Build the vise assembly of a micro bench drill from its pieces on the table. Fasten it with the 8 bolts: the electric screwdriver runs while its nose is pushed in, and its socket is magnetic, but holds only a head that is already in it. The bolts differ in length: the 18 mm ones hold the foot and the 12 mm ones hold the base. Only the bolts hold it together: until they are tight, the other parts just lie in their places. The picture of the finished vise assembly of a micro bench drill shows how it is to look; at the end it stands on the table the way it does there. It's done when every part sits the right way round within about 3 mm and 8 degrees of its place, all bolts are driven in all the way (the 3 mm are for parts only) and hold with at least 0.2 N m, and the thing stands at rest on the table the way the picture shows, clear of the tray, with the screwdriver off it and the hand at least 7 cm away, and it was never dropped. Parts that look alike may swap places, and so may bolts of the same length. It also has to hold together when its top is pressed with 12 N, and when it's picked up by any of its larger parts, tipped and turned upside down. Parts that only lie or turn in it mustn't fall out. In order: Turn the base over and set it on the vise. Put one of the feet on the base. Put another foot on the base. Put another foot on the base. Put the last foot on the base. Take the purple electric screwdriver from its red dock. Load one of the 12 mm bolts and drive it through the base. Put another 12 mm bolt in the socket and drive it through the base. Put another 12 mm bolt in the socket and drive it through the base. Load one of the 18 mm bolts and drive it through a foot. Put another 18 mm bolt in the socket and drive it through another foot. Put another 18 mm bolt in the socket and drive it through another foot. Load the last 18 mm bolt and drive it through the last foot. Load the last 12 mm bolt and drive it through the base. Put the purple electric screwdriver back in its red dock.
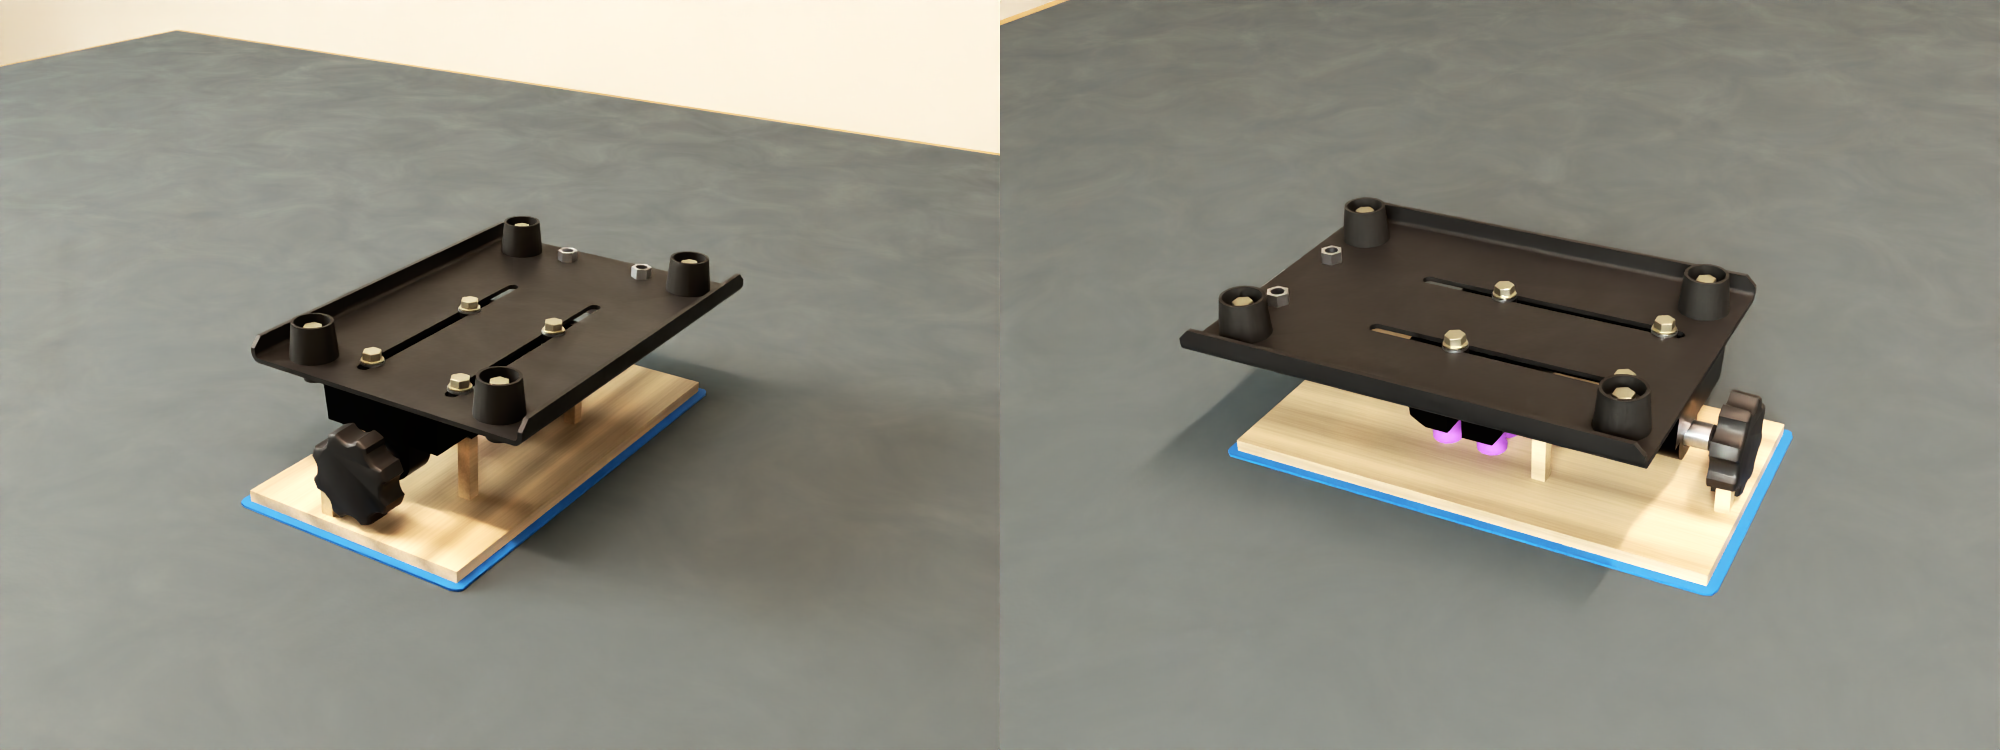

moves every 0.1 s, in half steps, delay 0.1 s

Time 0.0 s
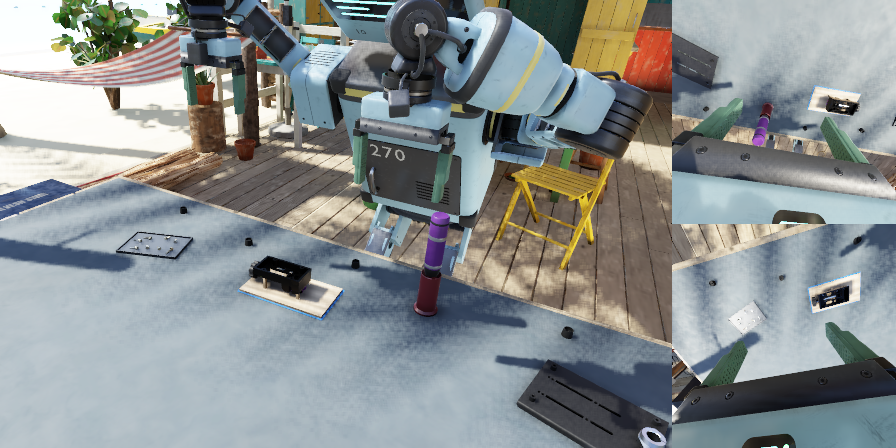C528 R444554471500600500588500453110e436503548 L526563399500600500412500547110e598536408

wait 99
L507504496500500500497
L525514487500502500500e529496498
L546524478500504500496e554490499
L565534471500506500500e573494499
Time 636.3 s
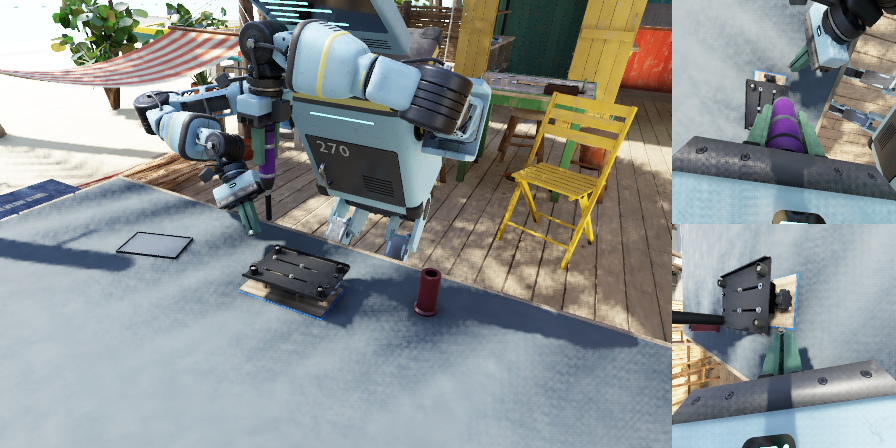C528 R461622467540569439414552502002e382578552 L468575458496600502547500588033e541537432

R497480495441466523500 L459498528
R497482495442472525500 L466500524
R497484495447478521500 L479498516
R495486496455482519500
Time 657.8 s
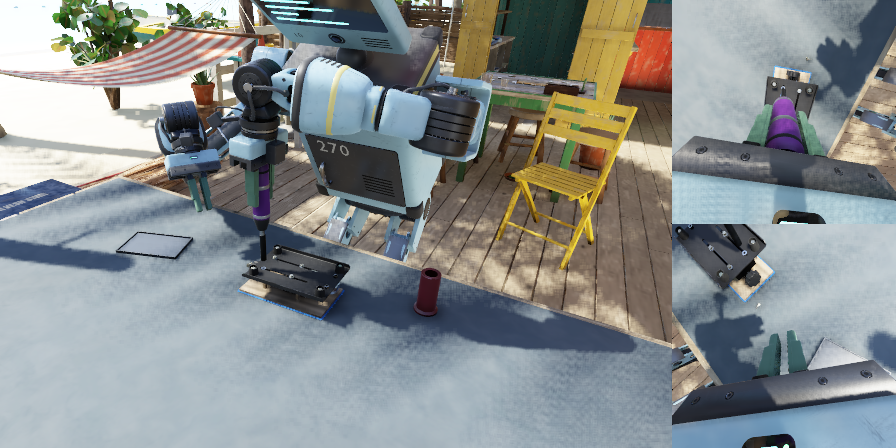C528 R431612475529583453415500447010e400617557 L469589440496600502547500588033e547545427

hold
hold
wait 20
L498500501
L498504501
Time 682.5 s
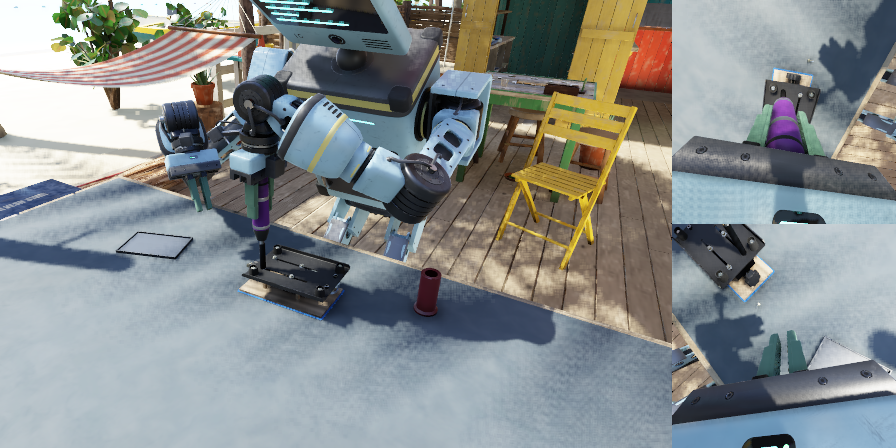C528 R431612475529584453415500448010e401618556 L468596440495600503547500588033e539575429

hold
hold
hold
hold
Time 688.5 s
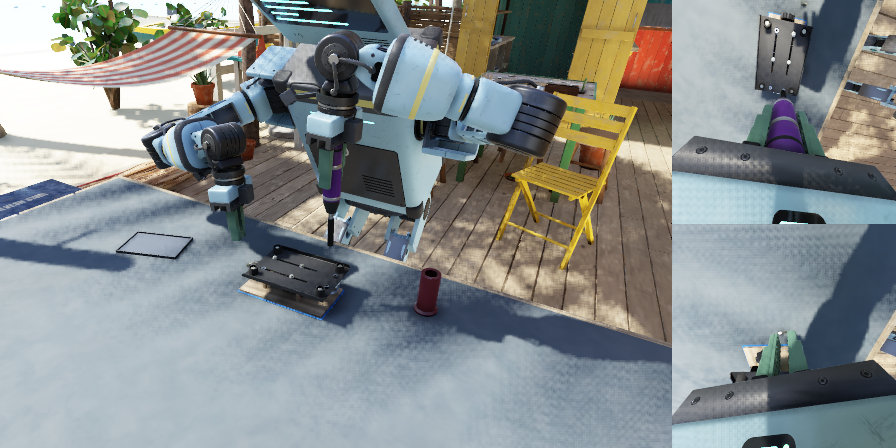C528 R452625466509599491519507598011e395592525 L502577435496600503547500588033e578543423

R513508494501424509500
R513508494502424506500e507484477
R514508496502424506500
R513506494502424506500
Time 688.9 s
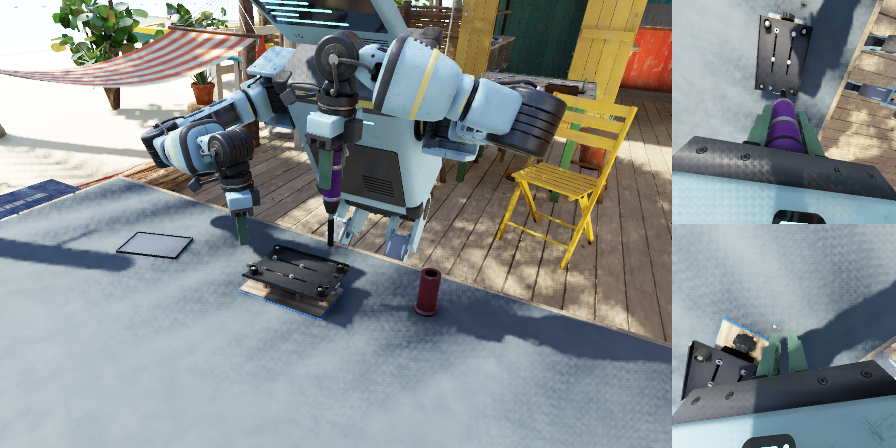C528 R455627465506600497462505592011e397590520 L502577435496600503547500588033e578543423

R513506494503424505500
R513506494505428504500
R511514495506438501500
R510522496503452501500
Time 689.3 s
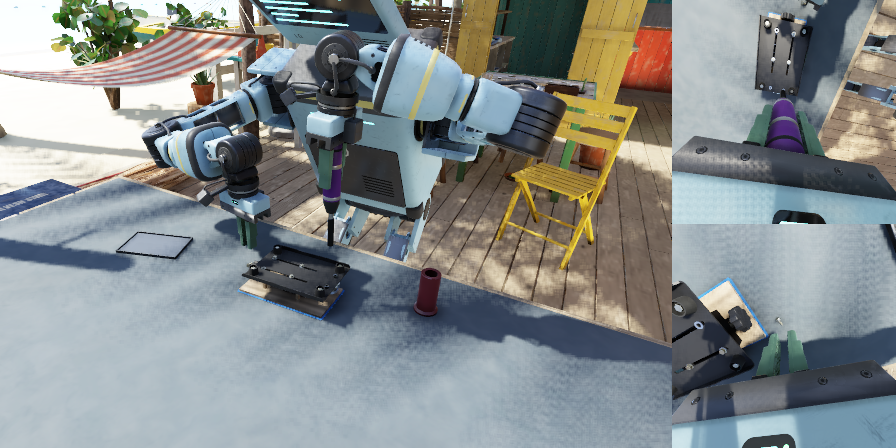C528 R458628463503600503419501558011e400588515 L502577435496600503547500588033e578543423

R506528498500470500500
R503530501
R501522502
hold
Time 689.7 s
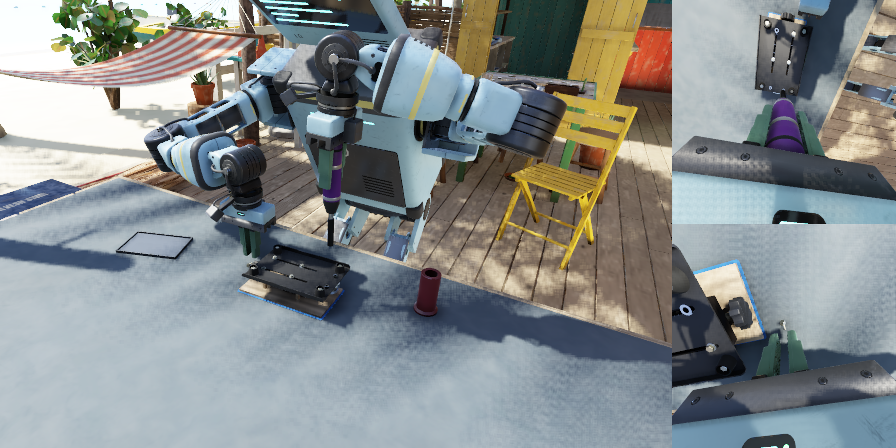C528 R459634463502600504409500542011e402589513 L502577435496600503547500588033e578543423

hold
R500500500
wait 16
R498502501502494499500
R497506502503488501500
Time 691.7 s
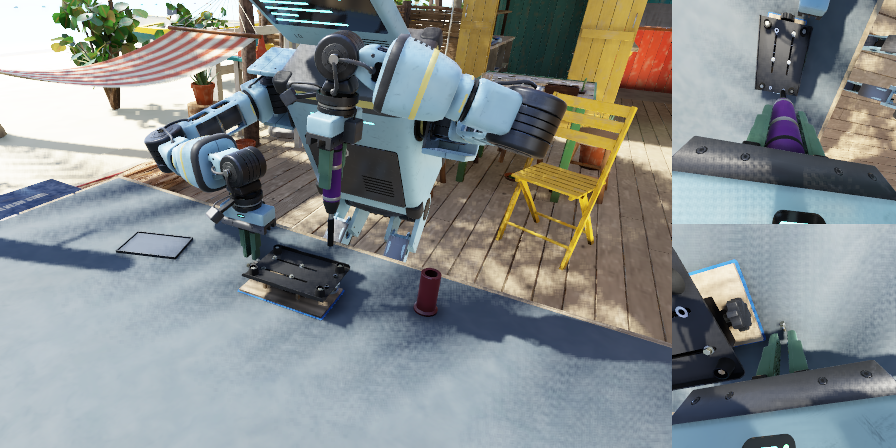C528 R459635463502600504409500542011e402590514 L502577435496600503547500588033e578543423

R497508502501486502500
R498508501500484500500
R498508501
R497510499500496500500
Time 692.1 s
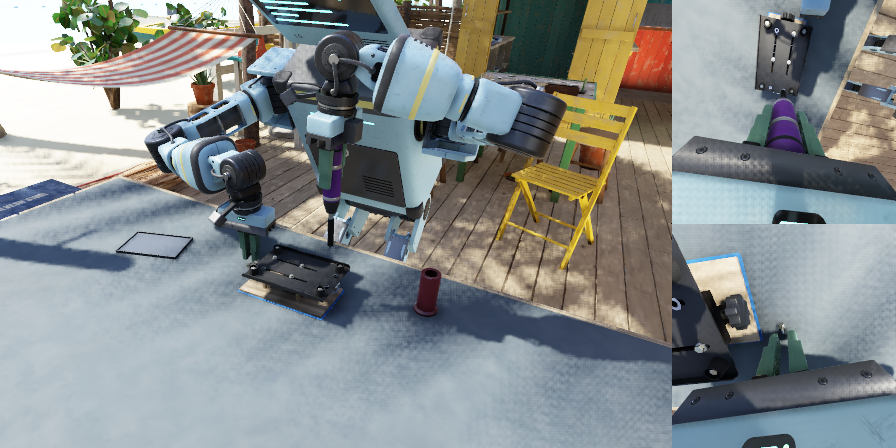C528 R458637464501600505405500532011e402590514 L502577435496600503547500588033e578543423

R497510499
R500508500
R500506500
R500506500
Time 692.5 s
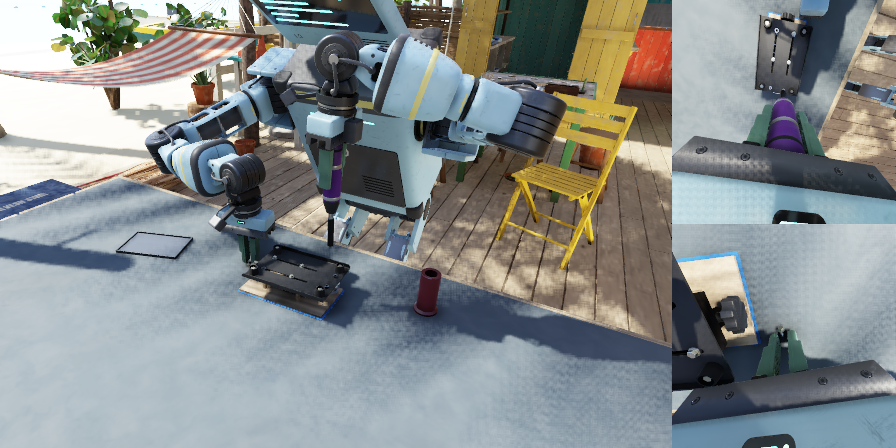C528 R458639464501600505405500531011e402591514 L502577435496600503547500588033e578543423

R500504500
R500504500
R501504502
R501504502
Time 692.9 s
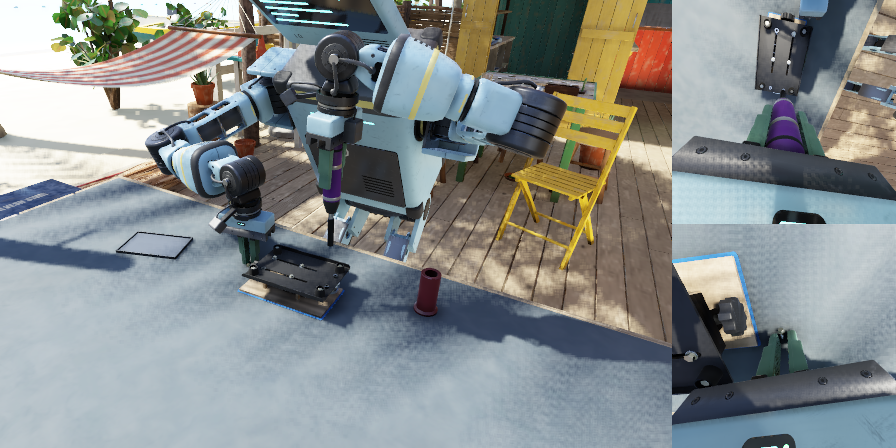C528 R458640463501600505405500531011e402591514 L502577435496600503547500588033e578543423

R500504500
R500504500
R500500500
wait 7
R500500500500500500488
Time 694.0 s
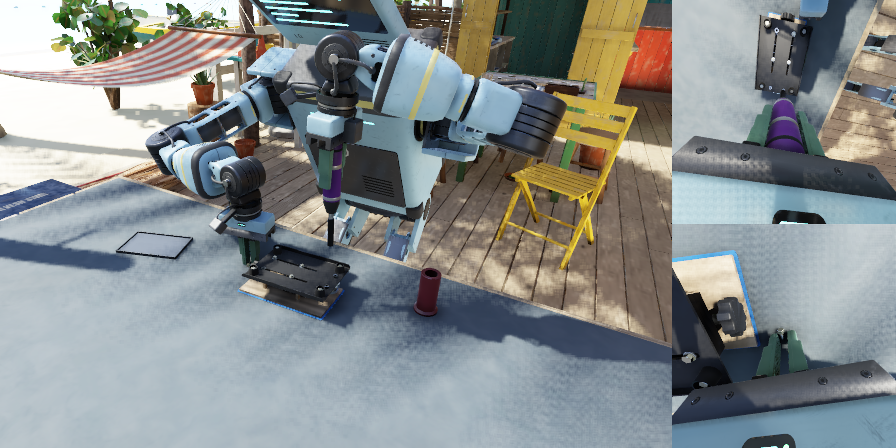C528 R458640464501600505405500531011e402592514 L502577435496600503547500588033e578543423

hold
hold
hold
hold
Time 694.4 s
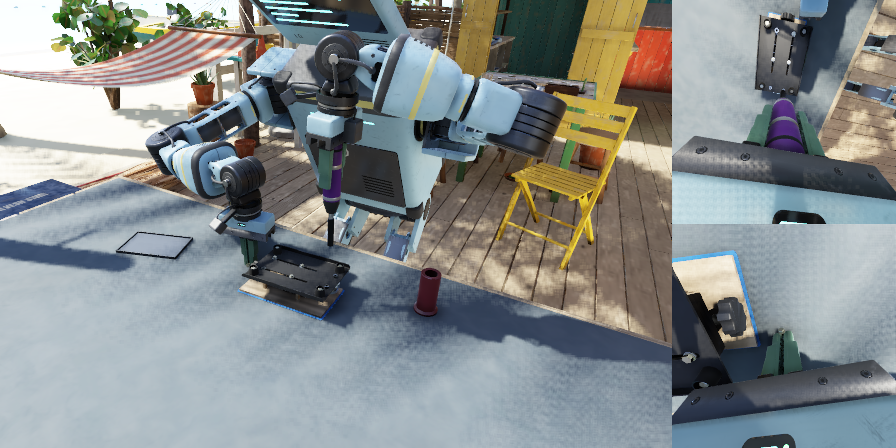C528 R458640464501600505405500531002e402592514 L502577435496600503547500588033e578543423

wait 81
R500498500
R500480500 L488492507
R503458501499498498500 L473484517
R502452499485488491500 L454486532
R502456499464476480500 L438494544
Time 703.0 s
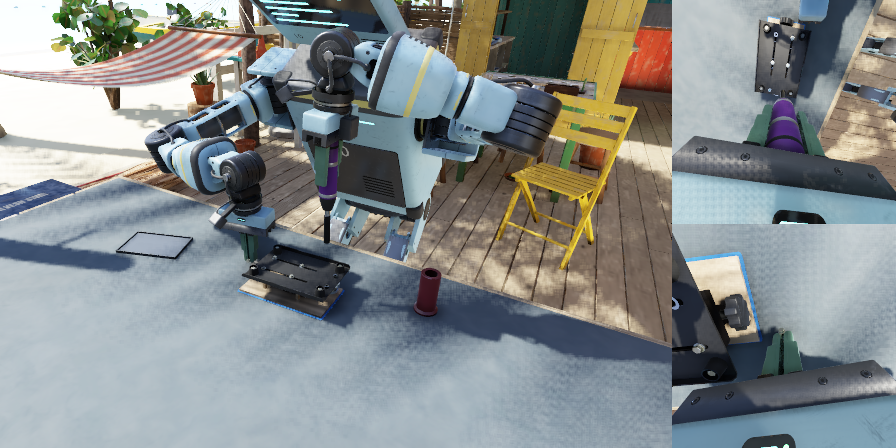C528 R458636463502600505405500531002e402590514 L499575436496600503547500588033e575542423

R501466502449466475500 L429498552
R503474501443464477500 L427496553e425482516
R504476500441464481500 L428496550
R503476501439464482500 L431498548
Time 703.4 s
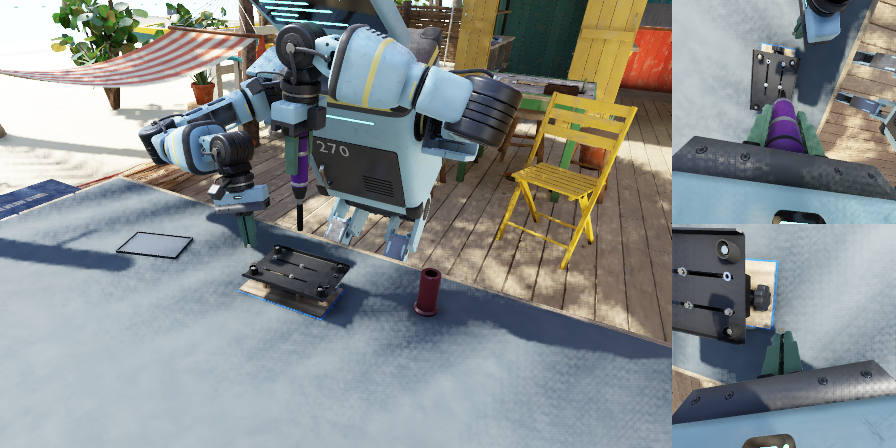C528 R458628463519594473402521504002e392590529 L484575447496600503547499588033e559539426

R503474501437468486500 L432498550
R503472501433472490500 L430498551e430486532
R502472503432476493500 L437498547
R500472504436478496500 L446498539
